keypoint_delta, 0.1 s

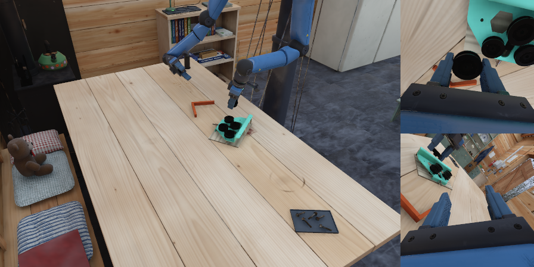R -77 711 1508, 48 -1 -88, -44 -87 -24, 64. L 170 778 1309, -15 96 22, -45 14 -88, 50. Base. Camera 891, 0 60 80, 100 -1 0

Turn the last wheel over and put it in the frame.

R500500500 L517508501529501470519515454 B500500500
